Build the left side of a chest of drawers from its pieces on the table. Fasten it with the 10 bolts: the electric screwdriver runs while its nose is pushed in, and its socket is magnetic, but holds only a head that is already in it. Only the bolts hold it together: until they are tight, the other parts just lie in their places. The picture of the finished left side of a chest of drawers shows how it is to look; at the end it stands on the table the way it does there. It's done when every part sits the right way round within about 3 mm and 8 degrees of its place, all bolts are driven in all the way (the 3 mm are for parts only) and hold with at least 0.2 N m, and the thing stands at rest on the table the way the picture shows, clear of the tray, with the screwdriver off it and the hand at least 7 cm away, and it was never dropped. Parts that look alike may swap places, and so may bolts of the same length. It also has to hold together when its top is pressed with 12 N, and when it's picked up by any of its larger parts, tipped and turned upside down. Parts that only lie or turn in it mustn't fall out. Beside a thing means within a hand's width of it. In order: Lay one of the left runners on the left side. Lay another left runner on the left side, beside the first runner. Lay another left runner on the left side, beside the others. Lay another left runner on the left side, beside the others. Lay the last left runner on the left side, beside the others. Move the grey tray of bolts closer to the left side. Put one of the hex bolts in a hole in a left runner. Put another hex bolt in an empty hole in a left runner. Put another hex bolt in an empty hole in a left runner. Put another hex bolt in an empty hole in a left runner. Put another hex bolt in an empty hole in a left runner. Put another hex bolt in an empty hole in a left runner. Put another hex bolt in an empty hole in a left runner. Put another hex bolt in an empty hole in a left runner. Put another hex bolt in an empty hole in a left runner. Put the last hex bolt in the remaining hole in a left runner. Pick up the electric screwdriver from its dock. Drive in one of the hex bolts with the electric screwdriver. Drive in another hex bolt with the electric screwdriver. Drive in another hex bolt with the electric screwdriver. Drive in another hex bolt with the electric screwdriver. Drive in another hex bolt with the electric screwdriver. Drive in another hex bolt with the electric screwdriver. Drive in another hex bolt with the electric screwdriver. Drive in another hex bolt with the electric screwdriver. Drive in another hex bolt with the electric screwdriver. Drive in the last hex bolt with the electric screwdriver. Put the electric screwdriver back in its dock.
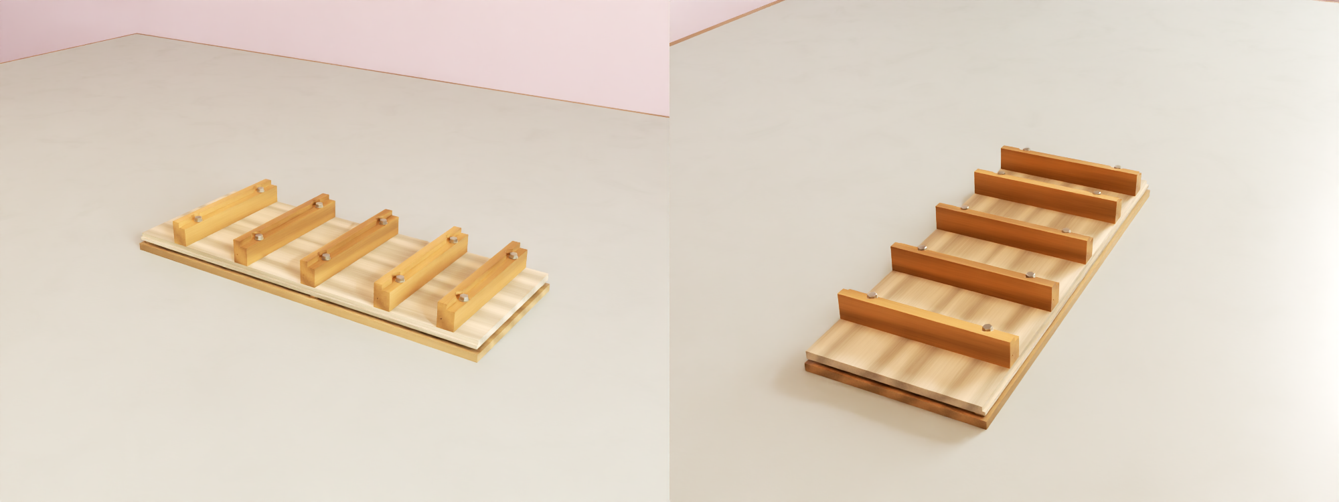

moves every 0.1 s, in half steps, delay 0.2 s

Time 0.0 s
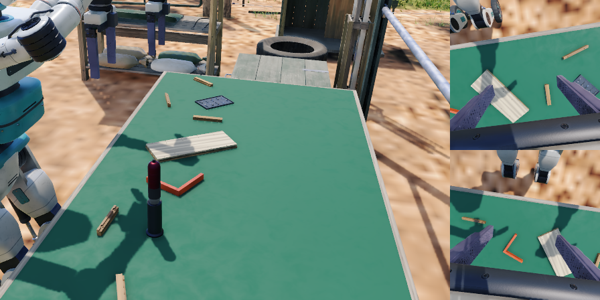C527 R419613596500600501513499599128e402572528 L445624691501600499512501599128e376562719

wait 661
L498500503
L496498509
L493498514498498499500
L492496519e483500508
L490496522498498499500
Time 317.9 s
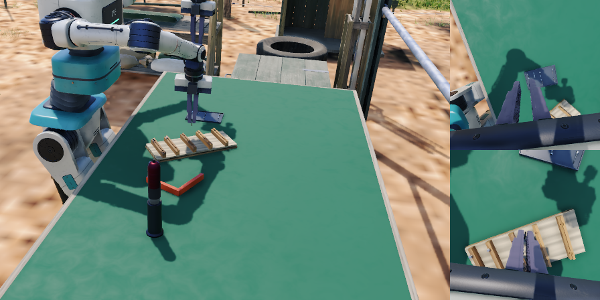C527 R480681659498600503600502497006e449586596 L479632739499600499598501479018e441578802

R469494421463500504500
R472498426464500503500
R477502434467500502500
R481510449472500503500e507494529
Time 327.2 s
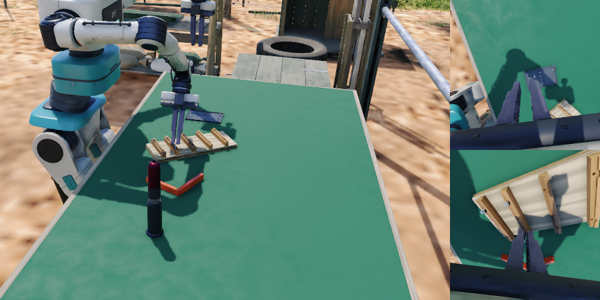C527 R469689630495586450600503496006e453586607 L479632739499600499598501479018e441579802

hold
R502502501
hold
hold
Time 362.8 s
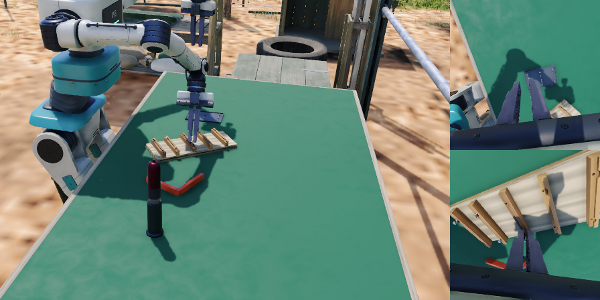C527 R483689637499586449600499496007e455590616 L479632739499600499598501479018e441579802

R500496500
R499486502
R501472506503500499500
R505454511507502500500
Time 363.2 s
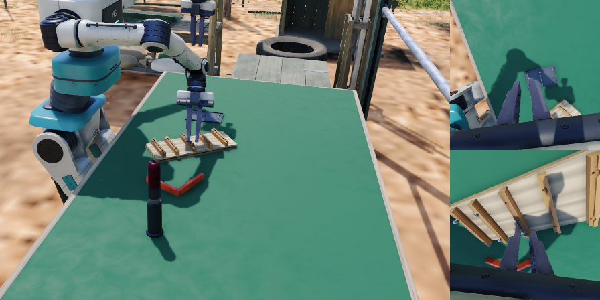C527 R483689637499586449600499496018e455590616 L479632739499600499598501479018e441579802

R505452525514502500500
R503466545524500500500e493472478
R506484559533500498500
R507498565537500498500
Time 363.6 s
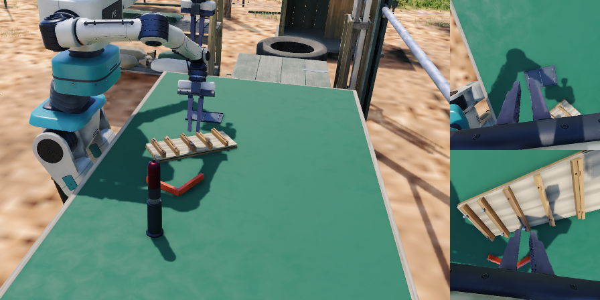C527 R484680641499590457600499495018e454585613 L479632739499600499598501479018e441579802

R506508567539500500500
R506510567537502498500
R507510565537502498500
R508510563537500498500
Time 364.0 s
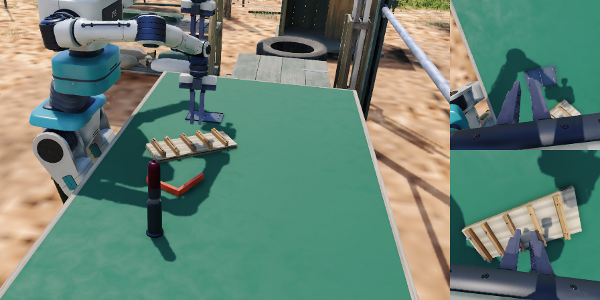C527 R486680656500599484600499495018e452584607 L479632739499600499598501479018e441579802

R508508563538500497500
R507506565538500497500
R508506563538500497500
R508506563537500498500
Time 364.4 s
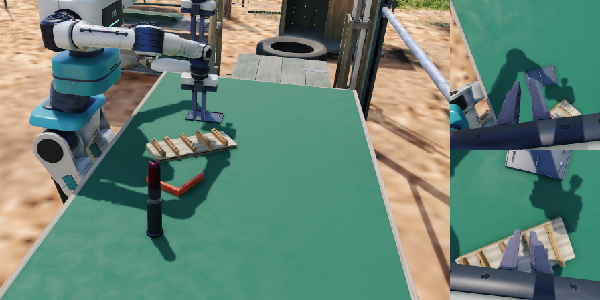C527 R487682670501599512600500494018e451590601 L479632739499600499598501479018e441579802

R508504563537500498500
R508504563538502497500e491542484
R508504563540502498500
R505504564538500497500
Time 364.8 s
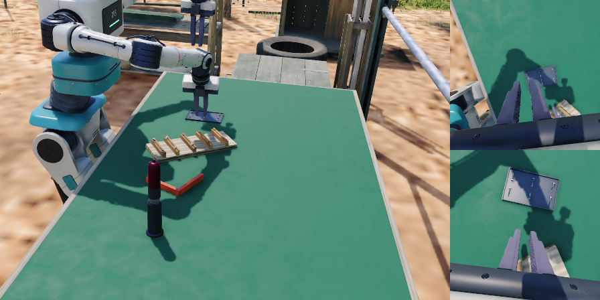C527 R489683684503592539600500494018e450599597 L479632739499600499598501479018e441579802

R505506561536500497500
R505510557536502497500
R504518551533500498500
R504524541528500497500
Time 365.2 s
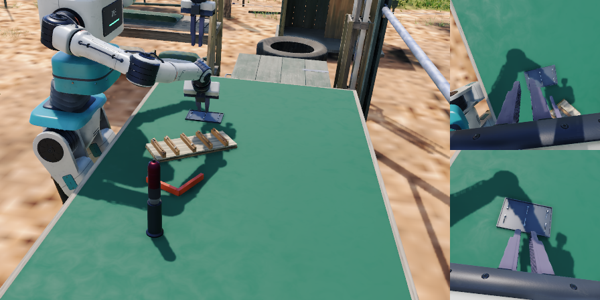C527 R490684698504577564600500493018e448611595 L479632739499600499598501479018e441579802

R503528531523502498500
R502530523518502498500
R502526516513500499500
R501520510508500498500
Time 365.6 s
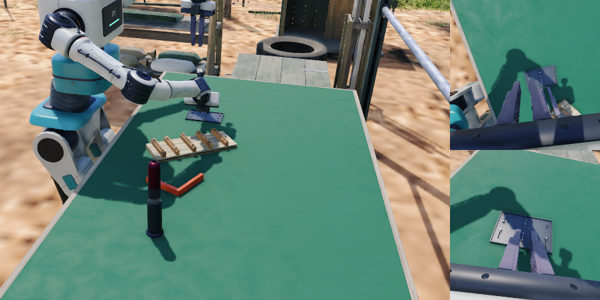C527 R491690707505563577600501493018e443625597 L479632739499600499598501479018e441579802

R499512504
R499504502
R500500500502500501500
hold
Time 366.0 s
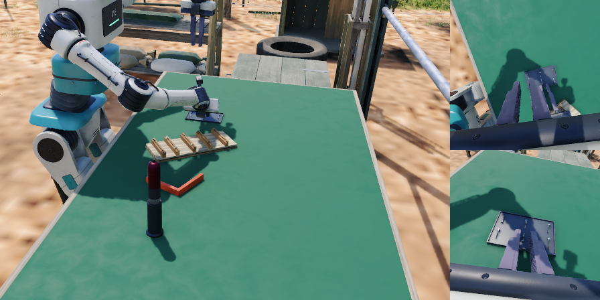C527 R491693708506559581600500493018e441632599 L479632739499600499598501479018e441579802

hold
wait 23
R500500500500500500493
R501504503498502499500
R500510507
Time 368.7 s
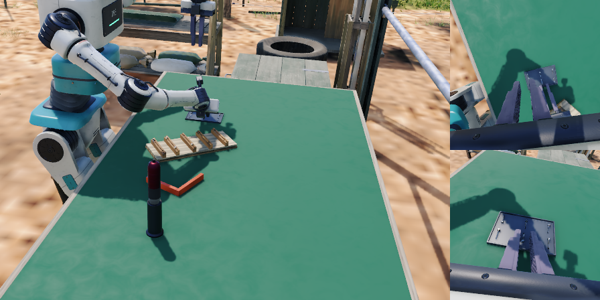C527 R491693708505558581600501493018e440632599 L479632739499600499598501479018e441579802

R497512508500502500500
R498512506500504500500
R499512504
R499510502
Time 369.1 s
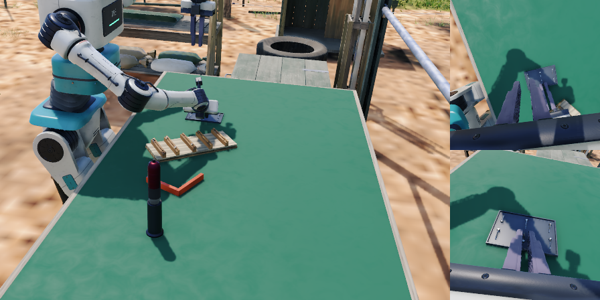C527 R491696710507559581600500491011e440633600 L479632739499600499598501479018e441579802

R500506500
hold
R500502500
R500502500500500500489
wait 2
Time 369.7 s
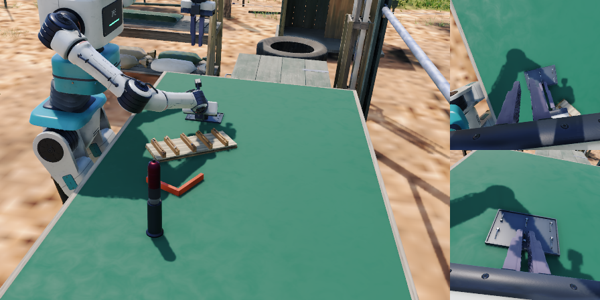C527 R491697710508559581600500490011e440634601 L479632739499600499598501479018e441579802

hold
hold
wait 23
R501496498497502501500
R499490497494504501500
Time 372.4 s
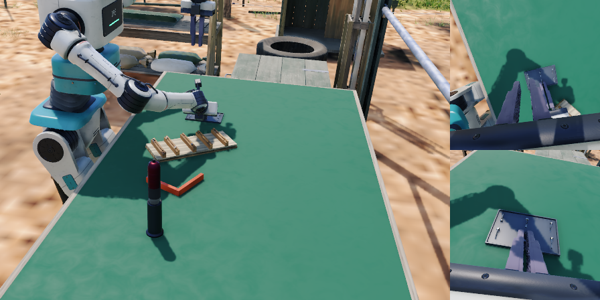C527 R491697710508559581600500490006e440634601 L479632739499600499598501479018e441579802

R501476498490506501500
R499464497484510502500
R498460484478514504500
R494460469474516507500
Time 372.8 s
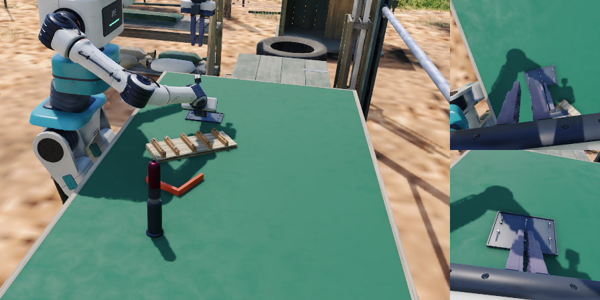C527 R491693710511563577599500486006e442629599 L479632739499600499598501479018e441579802

R488468456473518508500
R483478446473520508500
R480484436472522510500
R480488429471522512500
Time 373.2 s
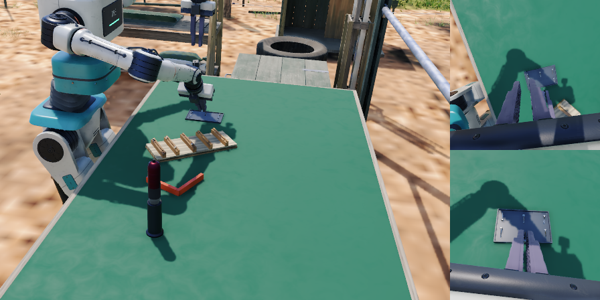C527 R489686702517577561596500474006e449608597 L479632739499600499598501479018e441579802

R480494426471520512500e498446492
R476496424471520514500 Le501500498
R473496422473520515500e496460492
R469498421473520515500
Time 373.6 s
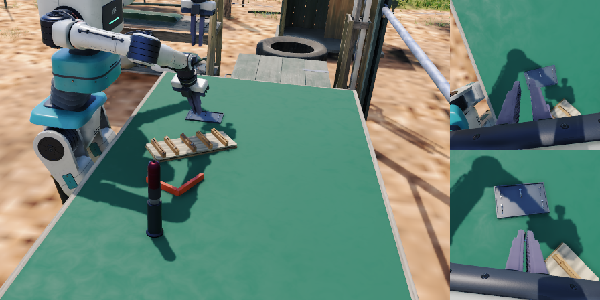C527 R484683686519590540591499459006e449595594 L479631739499600499598501479018e441578802

R473492422473520515500
R470496422473522518500
R471496421475522519500
R469494421475520519500
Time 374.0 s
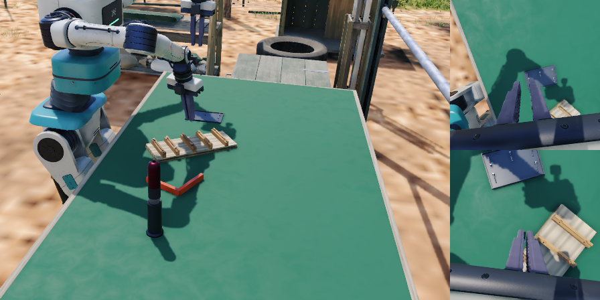C527 R478682668513597519583499445006e447587591 L479631739499600499598501479018e441578802

R467494423476520522500
R469494424477520523500e493482496
R471492425478520522500
R469490424478520522500
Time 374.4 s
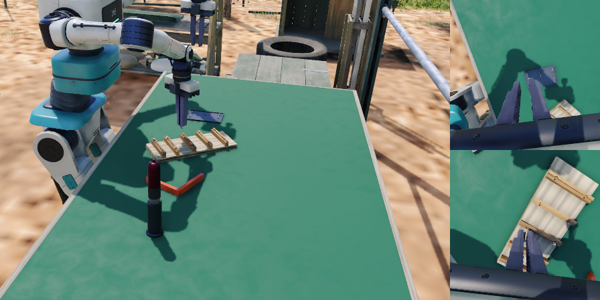C527 R471681651499600499573500432006e446583589 L479632739499600499598501479018e441578802

R465494426479520524500
R467498430481520525500
R472504438482518524500
R476510446483518522500
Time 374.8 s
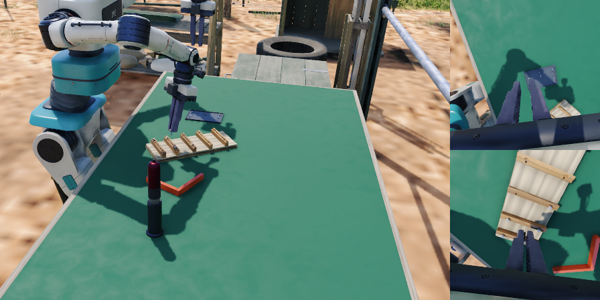C527 R464679634481597485562500421006e444581586 L479632739499600499598501479018e441579802

R482518462487516520500
R488524475489512517500
R493526486491510513500
R496524495493508510500
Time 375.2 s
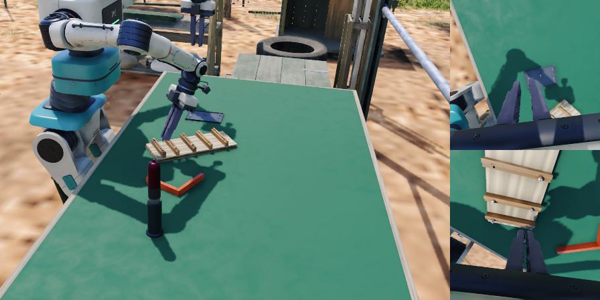C527 R460682624463590478551500414006e444584586 L479632739499600499598501479018e441579802

R498520499497506505500
R499514502498502503500
hold
R500502500
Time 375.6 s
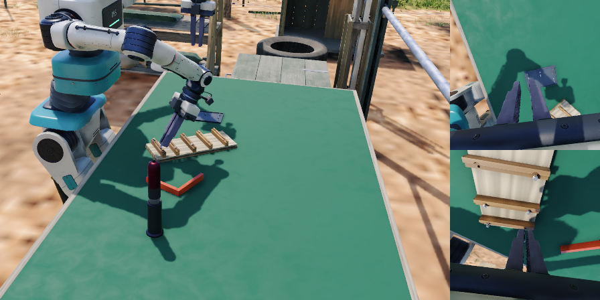C527 R459687622456587477546500411006e447589589 L479632739499600499598501479018e441579802

hold
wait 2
R502500501500502500500
hold
hold
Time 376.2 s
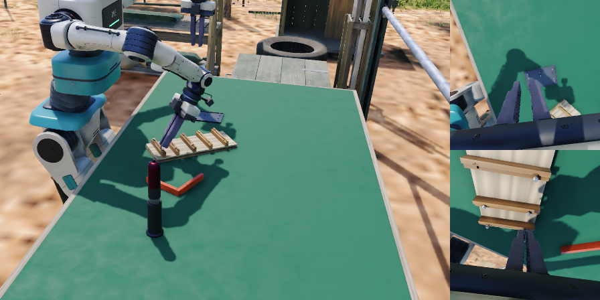C527 R459687622455586476546500411006e447590590 L479632739499600499598501479018e441579802

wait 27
R502504501
R502506501
R502506501
R502504501
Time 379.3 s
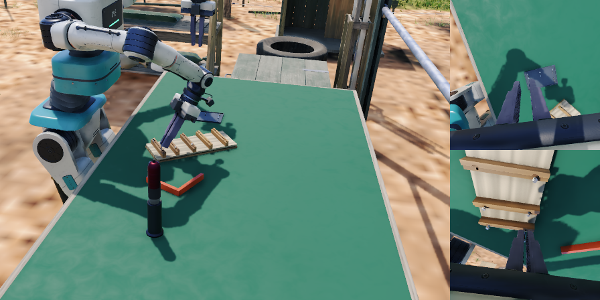C527 R459687623455586477545500411006e447590590 L479632739499600499598501479018e441579802

hold
R500502500
R497502501
R497502501
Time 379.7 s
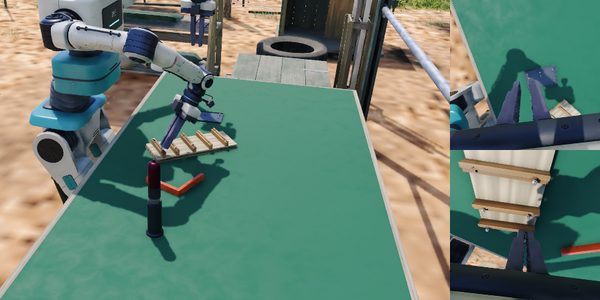C527 R459688623455586477545500411006e448591591 L479632739499600499598501479018e441579802

R500504500
R500504500
hold
hold
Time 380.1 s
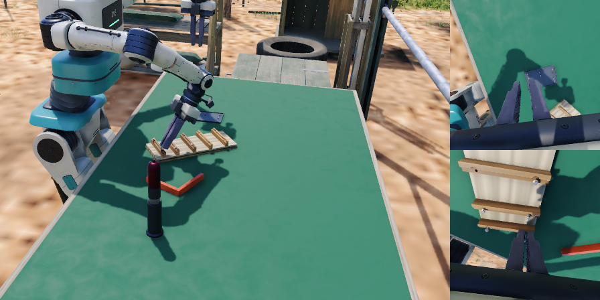C527 R459689623455586477545499411006e448591591 L479632739499600499598501479018e441579802

hold
hold
hold
hold
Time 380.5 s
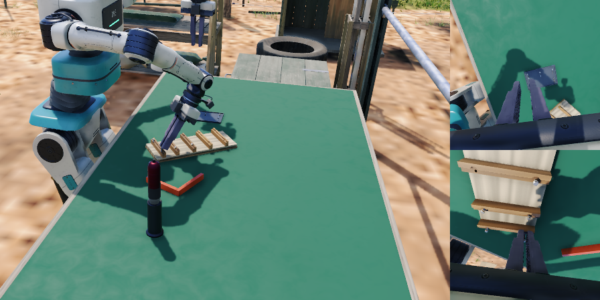C527 R459689623455586477545500411006e448591591 L479632739499600499598501479018e441579802

hold
hold
hold
hold
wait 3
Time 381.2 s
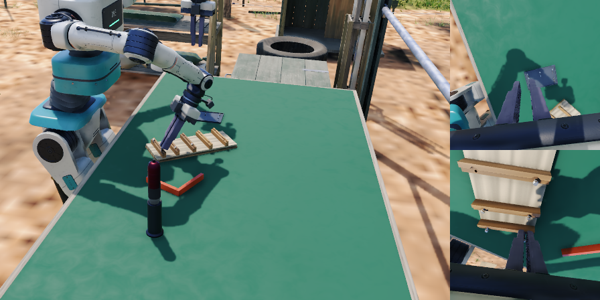C527 R459689623455586477545500411006e448591591 L479632739499600499598501479018e441579802

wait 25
R500502500
R500506500
R500512500500500500514
R500508500500500500512
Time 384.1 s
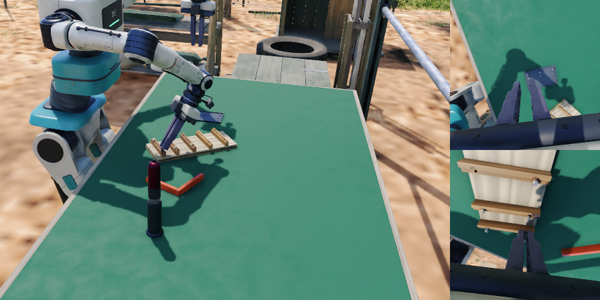C527 R459689623455586477545500411006e448592591 L479632739499600499598501479018e441579802

hold
R500500500
hold
hold
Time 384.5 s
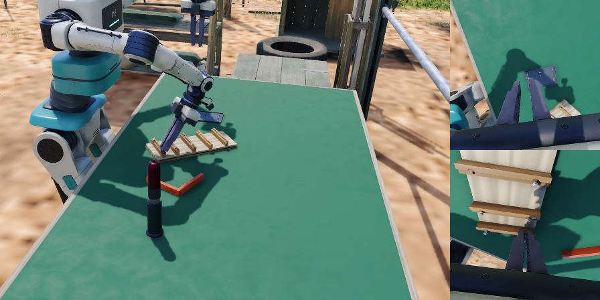C527 R459691623455586477545500411016e448592591 L479632739499600499598501479018e441579802

hold
R500492500
R500482500
R502468504501498498500
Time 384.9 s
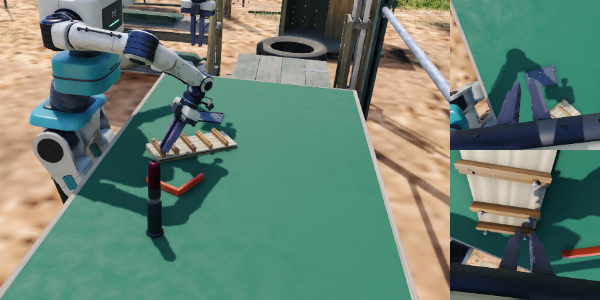C527 R459691623455586477545500411018e448592591 L479632739499600499598501479018e441579802

R506456513503496495500
R509458533508490488500e496462499
R514468555514486483500
R519482565517482478500
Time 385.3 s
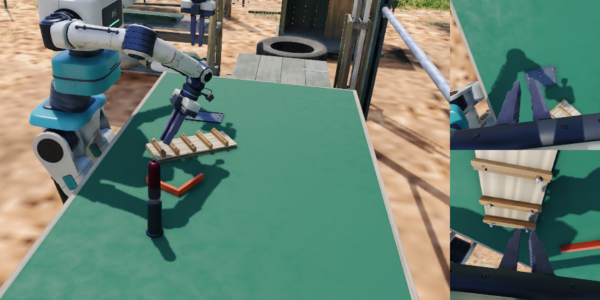C527 R460683625459588477548500412018e447588590 L479632739499600499598501479018e441579802

R522492568520482477500
R521500569521482480500
R520506571521480480500
R519508573523480480500
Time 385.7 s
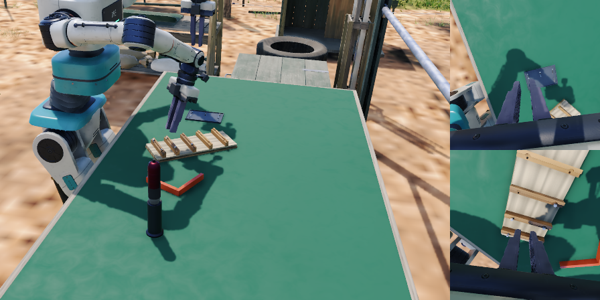C527 R464679639476596485559502420018e446583591 L479632739499600499598501479018e441579802

R517508572525480481500
R518506570524480482500e502504504
R518504570524480482500
R518502570526480483500
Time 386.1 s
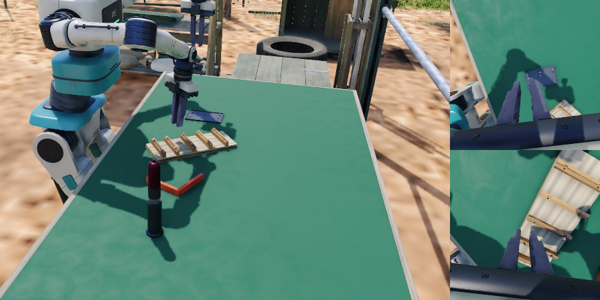C527 R468681655492600500572506431018e447584592 L479632739499600499598501479018e441579802

R517502572527480485500
R515502570527480485500
R514502569526480486500
R513502571527480489500
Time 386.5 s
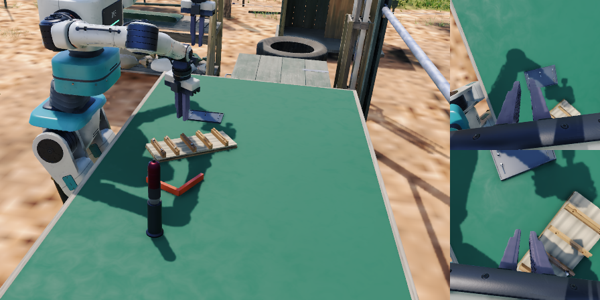C527 R472682671503598519583508444018e448586593 L479632739499600499598501479018e441579802

R513502574528480490500e506528506
R513502574529480488500
R513502574528480490500
R513502571527480492500
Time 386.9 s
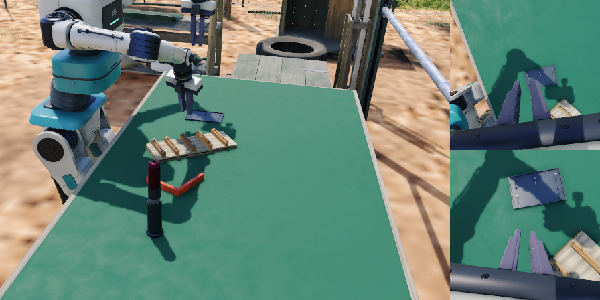C527 R475682688506592539591511460018e449593594 L479631739499600499598501479018e441578802

R513500571529478493500
R511502570529478493500
R509506566529480493500
R506512559528480495500
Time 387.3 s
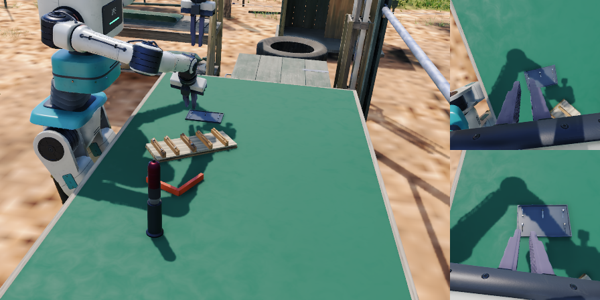C527 R478683704503581558597512478018e450603597 L479632739499600499598501479018e441578802

R502518552527482496500
R499522540524484497500
R499524531518486498500
R497526522516488498500
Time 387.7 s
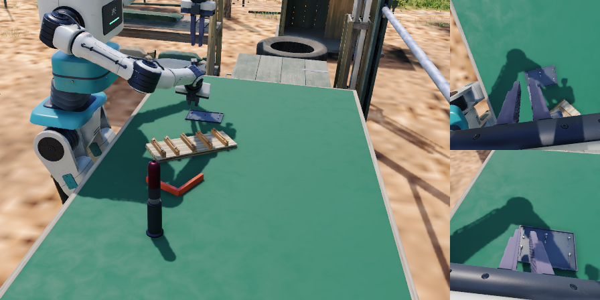C527 R478686716496568574599512495018e448618602 L479632739499600499598501479018e441578802

R496526517513492499500
R497520508508494498500
R498512503
R499506502
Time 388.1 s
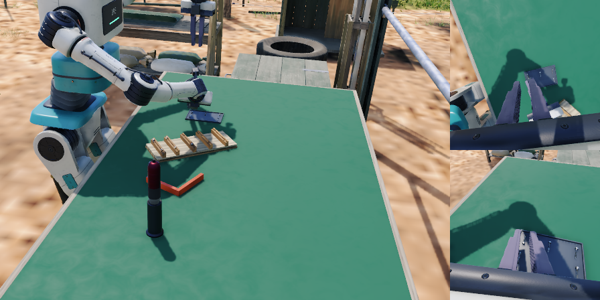C527 R478691721490559580599511504018e443630607 L479632739499600499598501479018e441578802

R500502500500500500500
R500500500
hold
hold
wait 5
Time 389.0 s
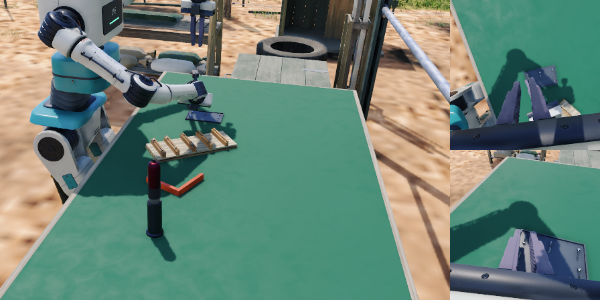C527 R478692721489559580599510506018e443632608 L479632739499600499598501479018e441578802

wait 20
R500502500500500500493
R499508504
R498512506500498500500
R498514506
R499512504
R499512502
